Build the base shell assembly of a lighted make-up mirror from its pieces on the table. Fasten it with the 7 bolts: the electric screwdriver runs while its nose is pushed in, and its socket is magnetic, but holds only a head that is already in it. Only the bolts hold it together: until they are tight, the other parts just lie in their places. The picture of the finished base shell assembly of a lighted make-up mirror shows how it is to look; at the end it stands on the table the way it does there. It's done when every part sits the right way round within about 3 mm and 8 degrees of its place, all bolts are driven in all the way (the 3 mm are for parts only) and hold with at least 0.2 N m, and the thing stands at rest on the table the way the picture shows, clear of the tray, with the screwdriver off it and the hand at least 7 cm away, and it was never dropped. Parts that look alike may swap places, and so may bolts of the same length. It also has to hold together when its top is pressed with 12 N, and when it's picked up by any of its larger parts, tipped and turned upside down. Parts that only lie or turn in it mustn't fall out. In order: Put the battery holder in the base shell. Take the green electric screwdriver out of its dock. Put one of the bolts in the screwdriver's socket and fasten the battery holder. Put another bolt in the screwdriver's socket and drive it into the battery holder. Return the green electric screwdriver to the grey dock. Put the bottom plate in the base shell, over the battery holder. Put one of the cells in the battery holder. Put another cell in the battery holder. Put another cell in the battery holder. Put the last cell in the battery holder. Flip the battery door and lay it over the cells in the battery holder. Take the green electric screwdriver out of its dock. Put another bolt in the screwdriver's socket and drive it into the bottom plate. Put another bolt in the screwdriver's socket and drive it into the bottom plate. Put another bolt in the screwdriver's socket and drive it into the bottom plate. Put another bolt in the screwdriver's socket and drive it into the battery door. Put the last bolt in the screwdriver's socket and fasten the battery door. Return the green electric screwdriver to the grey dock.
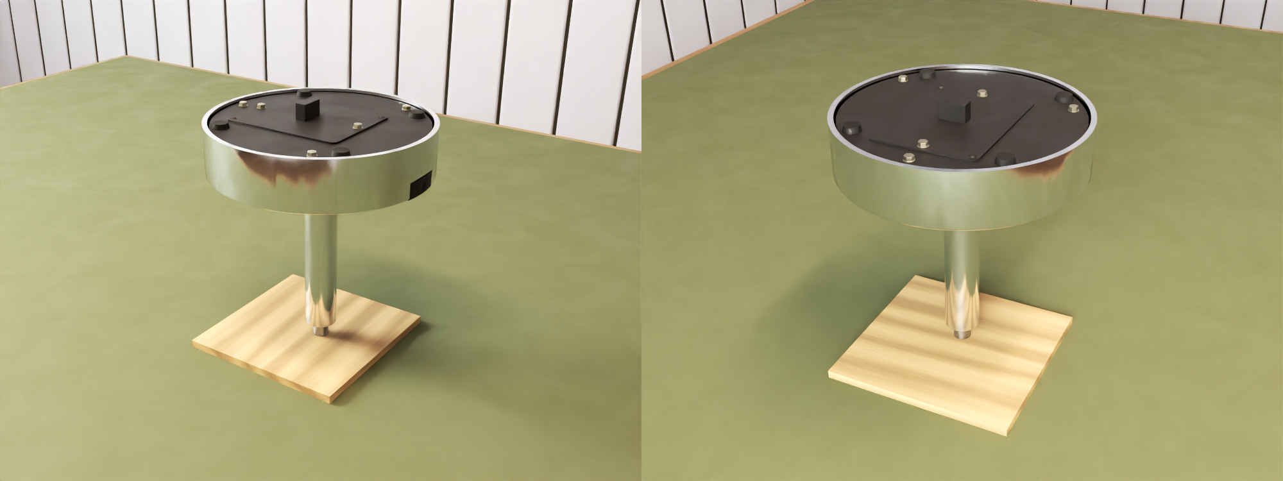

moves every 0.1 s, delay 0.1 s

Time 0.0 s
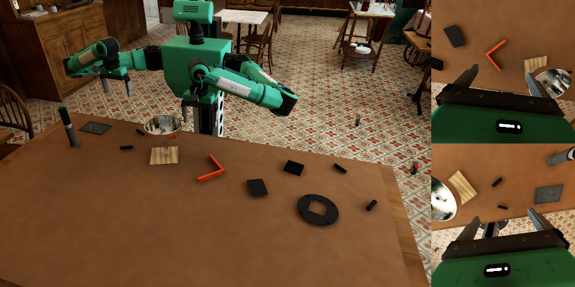C536 R386647549500600500404500528110e320633599 L485648486500600499404500528110e567632505

R501499501 L501499501
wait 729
R499499500 L503499501500501500470
R495499498e499497504 L509500503500502500500e511492504
R488501494e497493510 L520502504500506500500e525484510
R481505490e495490517 L535504504500513500500e540480519
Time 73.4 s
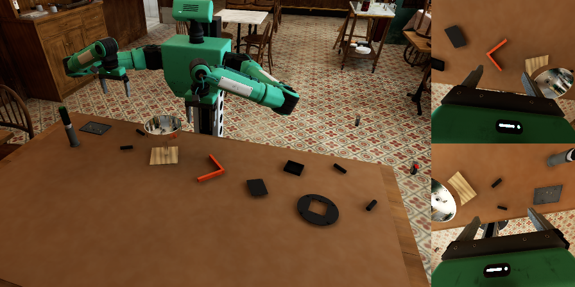C536 R383647547500600501404500528110e319631601 L488648486500600499405501532080e572628507

R476512487e494490520 L545510504500519500500e548482526
R475515486e495492518 L551515504500522500500e550490531
R479515489 L552518505500524500500
R487513494 L552520506500525500500
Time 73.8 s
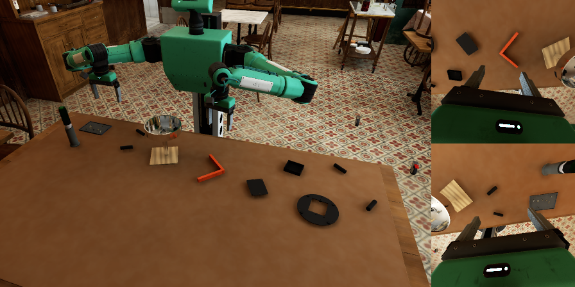C536 R373653542500600501404500528110e317628609 L509654488500600499420501560080e593624519

R494508497 L550520506500525500500e539516533
R498501499e499501499 L549519505500524500500
L548521505500524500500
R500497501 L548521505500525500500
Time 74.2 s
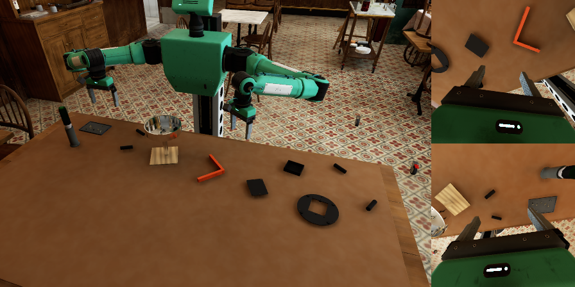C536 R372655540500600501404500528110e316629609 L530663490500600499447500584080e609631534

L548522505500525499500e529505537
Re500500499 L549525506500525499500e527508538
L548526506500524500500
L548525506500525500500e521505539
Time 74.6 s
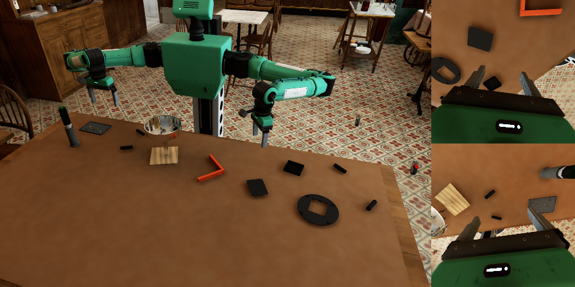C536 R372655540500600501404500528110e316629609 L551674492500600499480500598080e621632552

Re501500499 L547525506500525500500
L546526505500525500500e515502534
L546526505500524500500
L546528506499525499500e510493530
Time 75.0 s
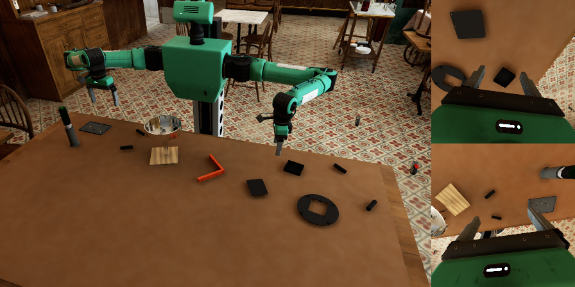C536 R372655540500600500404500528110e316628610 L571686494499600500517500599080e628632567

L543531506499524499500
L539529505500522500500
L531524504500517500500e504498515
L522518503500511500500
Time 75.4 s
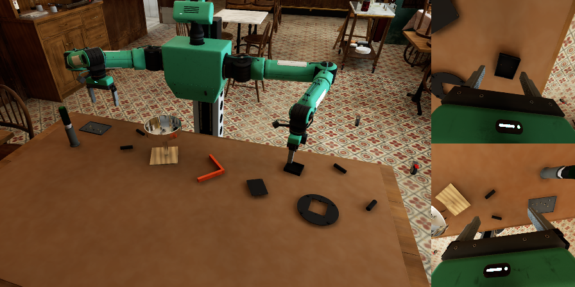C536 R372655541500600500404500528110e316629609 L588698496500600500547500588080e631631577

L512510502
L504503502
L500500501499500499500
L499499501
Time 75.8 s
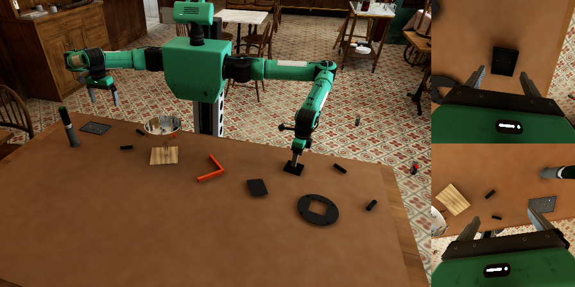C536 R372655541500600500404500528110e317629609 L591701496500600500551500586080e631631579

hold
hold
L500499501
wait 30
L499502501
L499507502
L499514503
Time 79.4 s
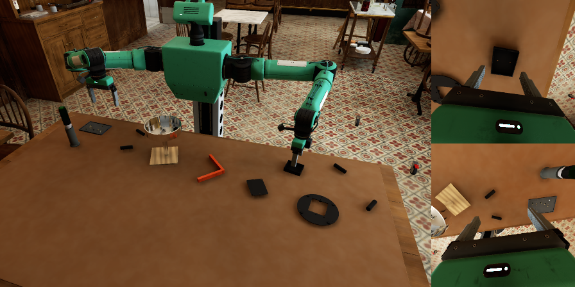C536 R372655541500600501404500528110e316629609 L591703496501600500551500586080e631631578

L498520503
L499521503
L500519502
L500513501
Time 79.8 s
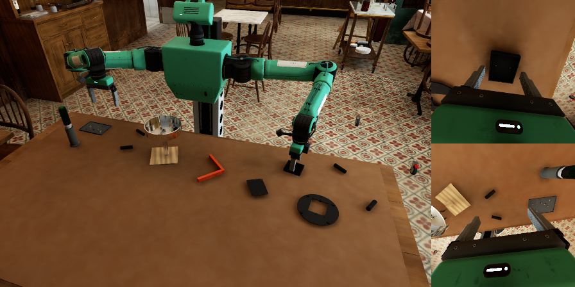C536 R372655540500600501404500528110e316629609 L590711497500600500551500586080e631631577

L500508501
L500503501
hold
hold
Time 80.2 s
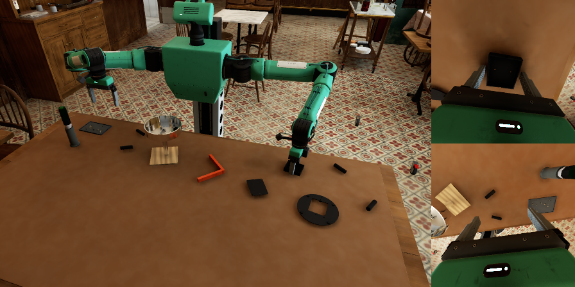C536 R372655541500600501404500528110e316629609 L590714497500600500551500586080e631632576

L499498501500499500460
L499498501500499500460
L500499501500500500460
L500499501500500500490
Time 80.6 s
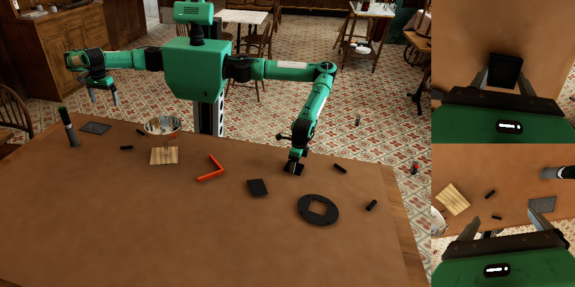C536 R372655541500600501404500528110e316629609 L590714497500600500550500587065e631632576

L500499501500500500490
L500499501500500500490
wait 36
L499496501
L499490501
L495481501
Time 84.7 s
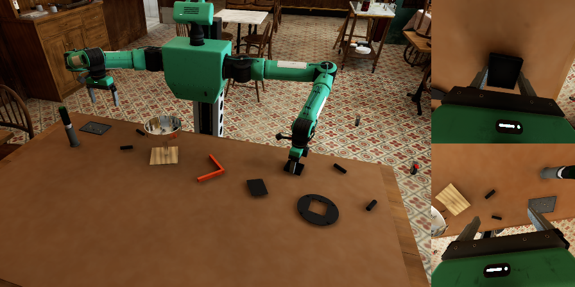C536 R372655540500600501404500528110e316629609 L590711497500600500550500587065e631631577

L488471503500499500500
L477466505500497500500
L467468506500496500500
L459470506500495500500
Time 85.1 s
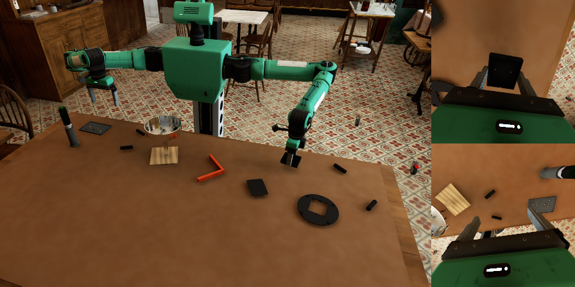C536 R372655541500600500404500528110e316629609 L581700498500600499547500588065e631631576

L455470507500494500500
L453471507500494501500
L452474507500494501500
L452477508501494500500
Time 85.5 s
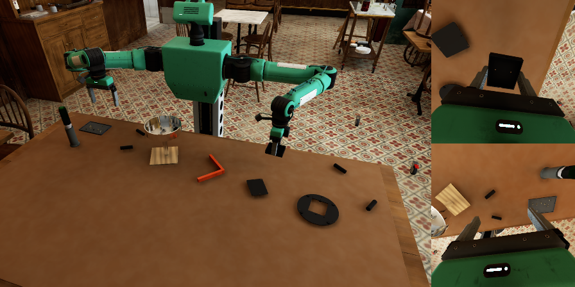C536 R372655541500600501404500528110e317629609 L562688501500600499538501592065e628635567

L452478508501494500500
L451479508500495500500e482507460
L450481509500495500500
L450482510500494500500
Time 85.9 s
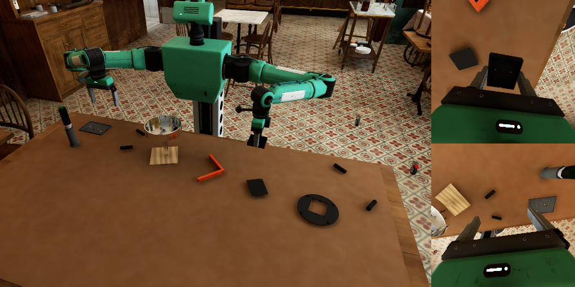C536 R372655540500600501404500528110e316629609 L541679504500600499531501595065e620638550

L450483511500494501500e471504456
L451482510500494501500
L451481510500494500500
L449483510500494500500
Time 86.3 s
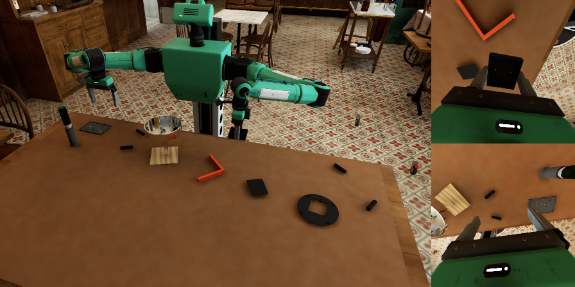C536 R372655541500600500404500528110e317630609 L517671509500600499521501598065e606639531

L447486510500495501500
L447487509500495501500e453486462
L449488508500494500500e454479467
L449489509500494500500e454474472
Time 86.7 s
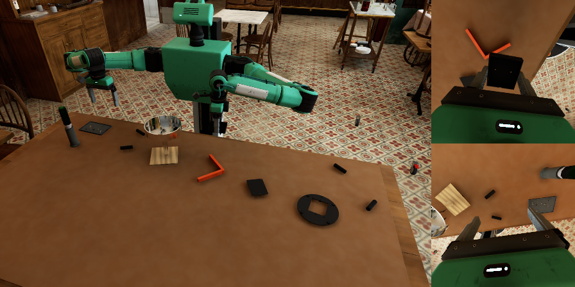C536 R372655540500600501404500528110e316629609 L494666512500600499512501599065e587634515

L449491510500494501500
L449491509500494501500e450486478
L449490509500494501500
L450493509500494501500
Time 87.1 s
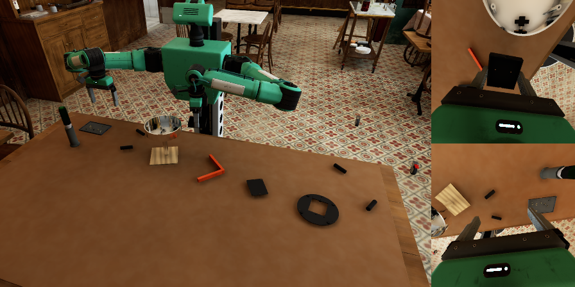C536 R372655540500600500404500528110e317630609 L475663515500600499504501600065e565626505

L449495509500494501500
L448496509500495500500
L448498510500495500500
L451502509500495501500e451495496
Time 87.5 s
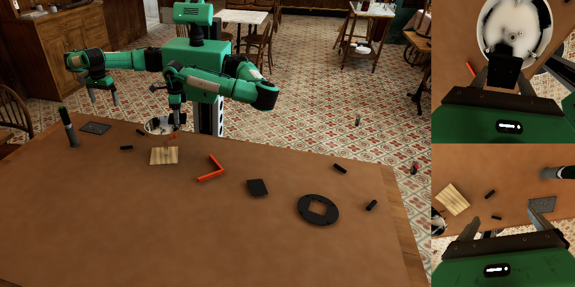C536 R372655541500600501404500528110e317630609 L452661519501600500496500600065e541624500

L457508507499495501500
L468511505499496501500
L483512503
L495509501
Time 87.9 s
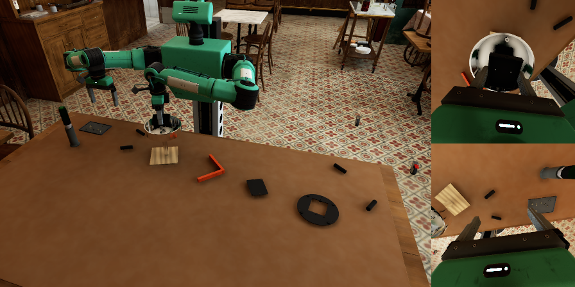C536 R371656541500600501404500528110e316629609 L437666521500600499491501600065e527624500

hold
hold
L501499501
hold
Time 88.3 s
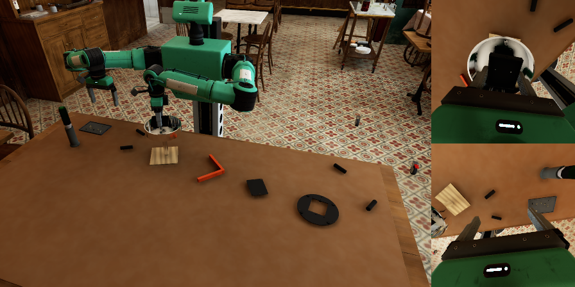C536 R372655541500600500404500528110e316629609 L437667521500600499491501600065e527625500

hold
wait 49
L501500500
L502504499
L503508498500499499500
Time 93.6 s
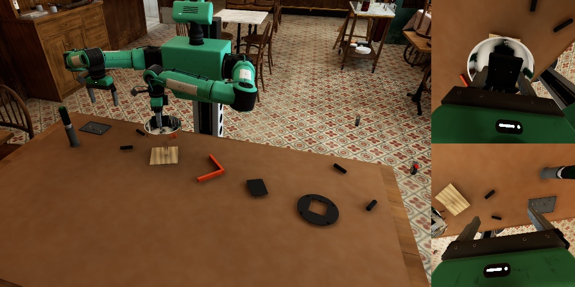C536 R372655541500600500404500528110e316629609 L437667521500600499491501600065e527625500

L503512499
L502513500
L501510501
L501506501
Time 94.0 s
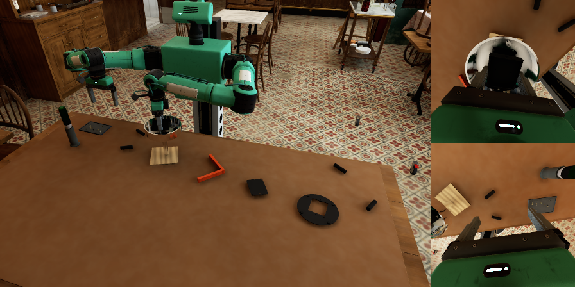C536 R372655541500600500404500528110e316629609 L438672520501600499490501599065e528628500

L501504500
L501502500
hold
hold
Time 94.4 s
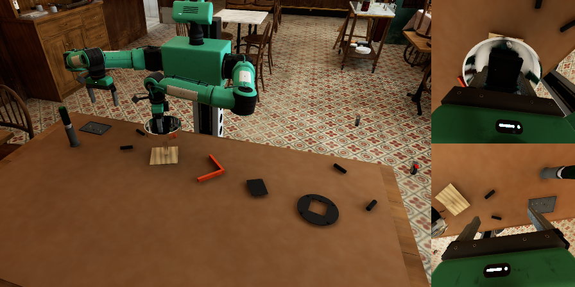C536 R372655541500600500404500528110e316629609 L438674520501600499490501599065e528629500

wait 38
L501500501500500500514
L501500501500500500513
hold
hold
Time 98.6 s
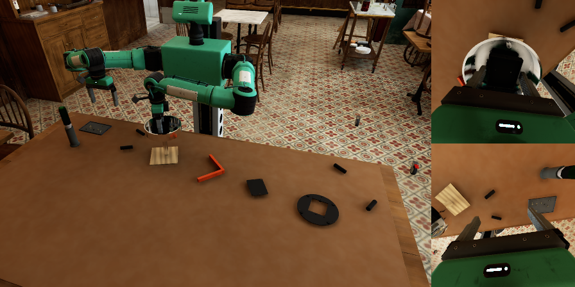C536 R372655541500600500404500528110e316629609 L438674520501600499490501599078e527629500

L502497500
L502491501
L502483501
L501475500
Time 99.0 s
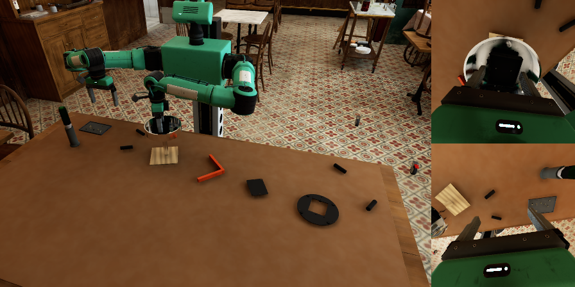C536 R372655541500600500404500528110e316629609 L438671520501600499490501599078e527627500

L501473500
L502478501
L502485502e500490502
hold
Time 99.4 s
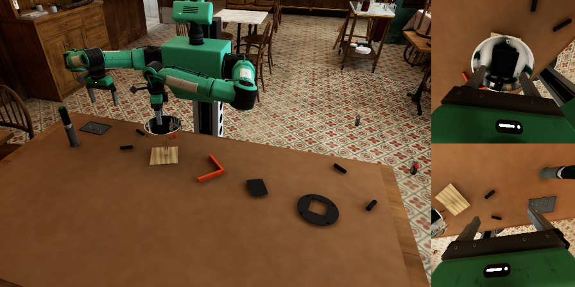C536 R372655541500600500404500528110e316629609 L438662520501600499490501599078e527622500

hold
L501499500
hold
hold
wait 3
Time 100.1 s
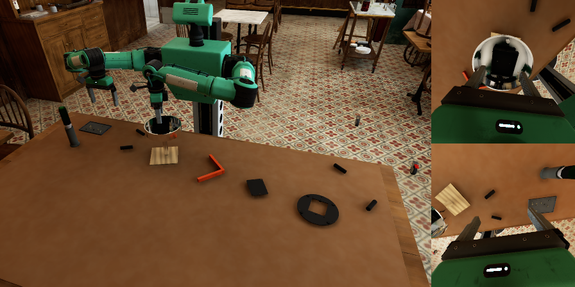C536 R372655541500600500404500528110e317630609 L438662520501600499490501599078e527621501

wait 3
B500498500
B499491500
B498481500
B497470500
B497459500
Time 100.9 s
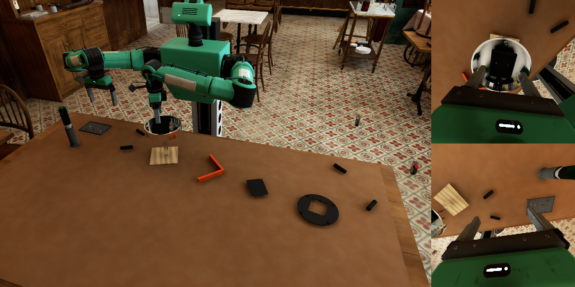C536 R367655542500600501404499528110e310630612 L434662522500600500490501599078e520621503

B496451499
B495444499
B494438500
B494434500
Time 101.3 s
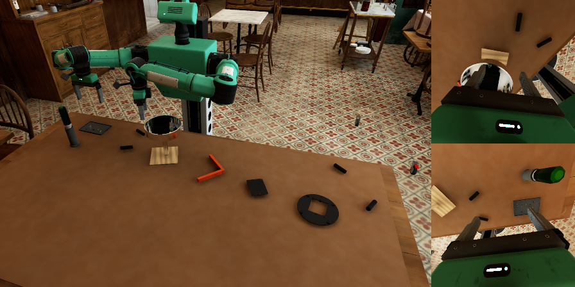C536 R343655552500600501404500528110e288630621 L409662531500600499490501599078e498621512

B494433499
B494432499
B495433499
B495437499
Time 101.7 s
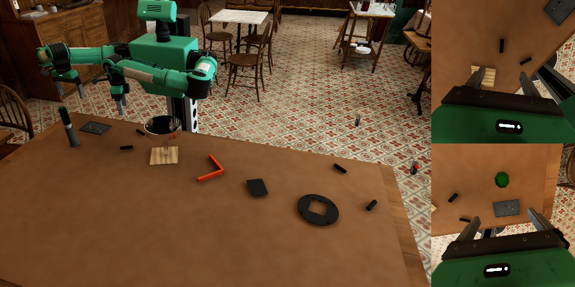C536 R319655561500600500404500528110e261630631 L385662541501600499490501600078e471621522

B495442500
B496450500
B496458499
B497468499
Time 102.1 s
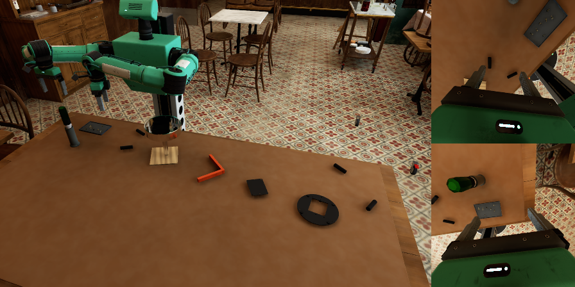C536 R296655570500600500404500529110e240630639 L363661549501600499490501600078e451621530

B498478500
B499489500
hold
hold
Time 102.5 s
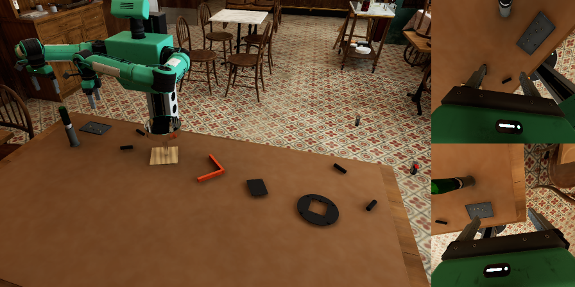C536 R289655573500600500404500529110e235630641 L355662552501600499490501600078e445621532

hold
hold
hold
hold
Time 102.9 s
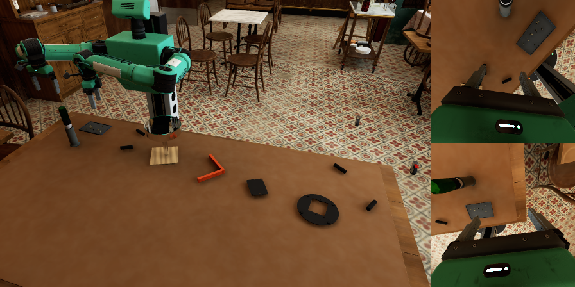C536 R289655573500600500404500529110e235630642 L356662552501600499490501600078e445621532

hold
hold
hold
hold
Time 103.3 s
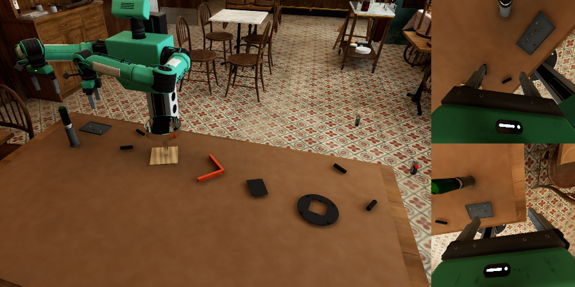C536 R289655573500600500404500529110e235630642 L356662552501600499490501600078e445621532

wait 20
R500497501 L500498500500499500474
R495493501e500493504 L496495500500498500500
R486488502e498489510 L491492499500493500500
R472481503 L483489497500486500500
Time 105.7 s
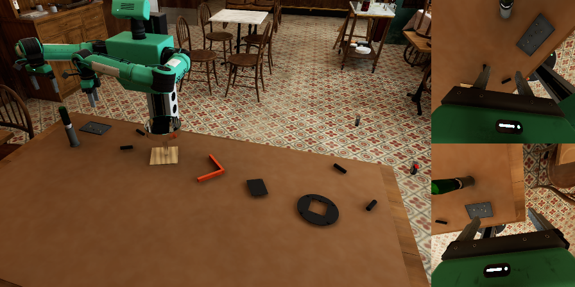C536 R286653573500600501404500529110e234627644 L354660552501600500486500599052e443620533

R461478504 L476487495499479501500
R453482505 L472490494499473500500
R451484505 L469490492500470500500
R451490505 L468492493500469501500
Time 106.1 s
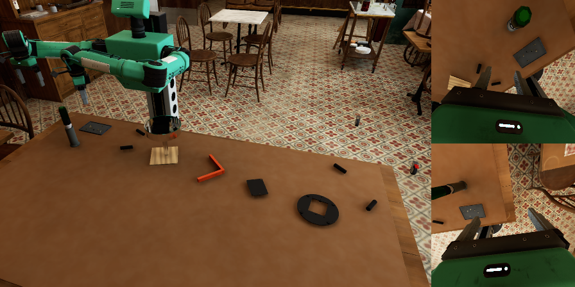C536 R267645575501600500404501529110e233627653 L341656549501600500451501587052e432616535

R457495505 L468494493499469501500
R470500503 L468496493499469501500
R484501502 L469499492499471501500
R495501501 L472503492499474501500e472497512
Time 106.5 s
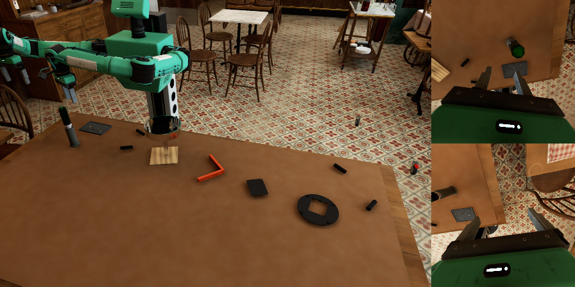C536 R253645576501600501404500529110e232628658 L326654545501600499415501552052e419614539

Re500498501 L476504494500479501500
L482504496500487501500
L490503498499494501500
L496503500
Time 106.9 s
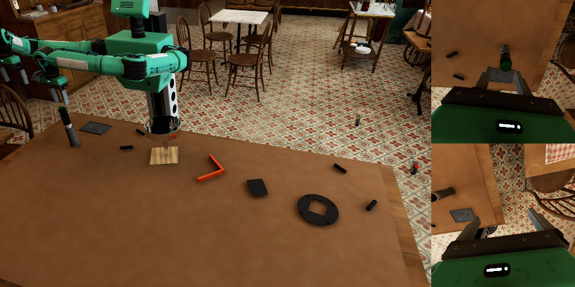C536 R253645576500600501404500529110e232627658 L319657543500600499407501537052e412613542

hold
L502499500500500500500
R501498501
hold
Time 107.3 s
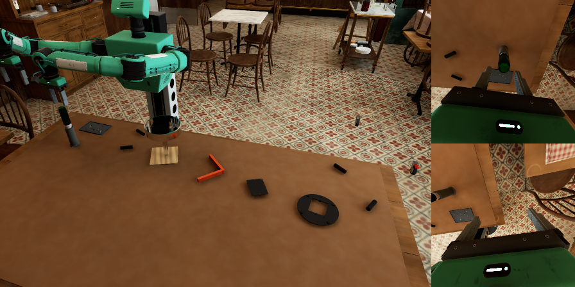C536 R253645576500600501404500529110e232627658 L319657543500600499407501537052e411613542

L501499501
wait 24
L501501501
L501506501
L501515501500499500500
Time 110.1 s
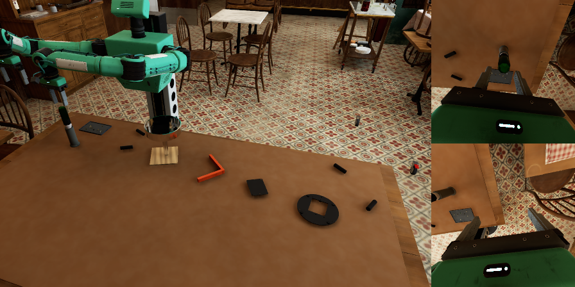C536 R253645576500600500404500529110e232627658 L318658543500600499407501537052e411613542

L501524502500498500500
L500531501500498500500
L500534500500497501500
L501531500
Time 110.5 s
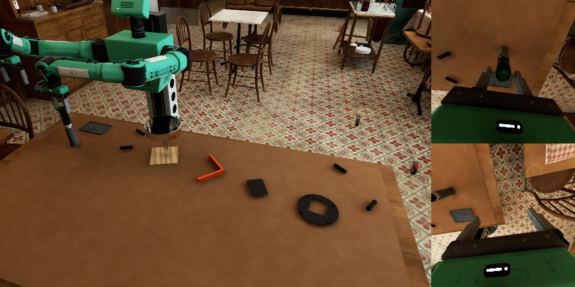C536 R253645576500600500404500529110e232627658 L318670543500600499406500534052e411621540

L502527500500498500500e499513499
L502521501
L501514502
L501508501
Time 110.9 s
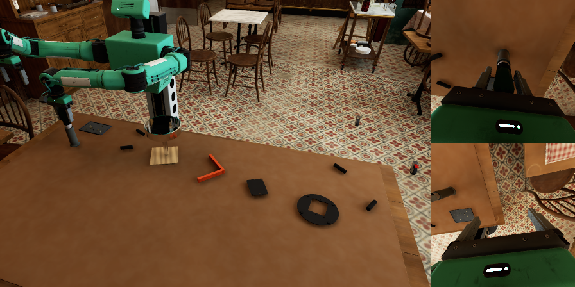C536 R253645576500600500404500529110e232628658 L318681543500600499405501532052e411625540

hold
hold
L501499501500500500460
L501499501500500500460
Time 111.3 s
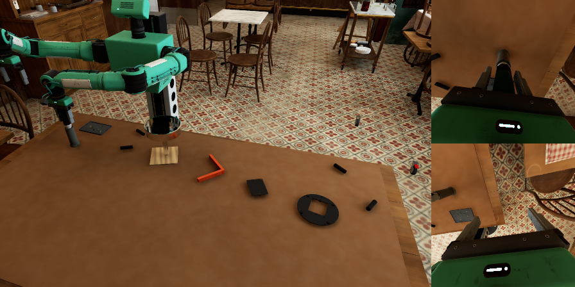C536 R253645576500600500404500529110e232628658 L318681543501600499405501532039e411626540

L502499501500500501460
L502499501500500501467
L502499501500500500500
hold
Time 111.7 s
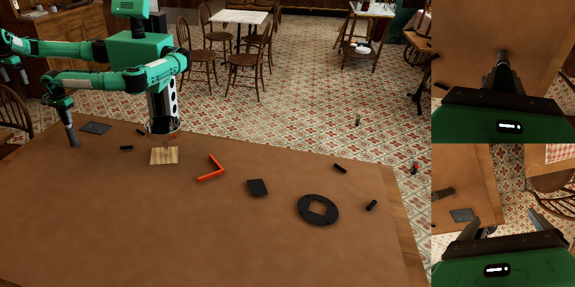C536 R253645576500600501404500529110e232628658 L318681543500600499405500532033e412626540

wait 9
L502498501
R502495500e500495499 L502495501
R502488501e500489499 L502488501
R502481501e500483499 L501480501e497482501
R501477501e500478499 L501474501e497477501
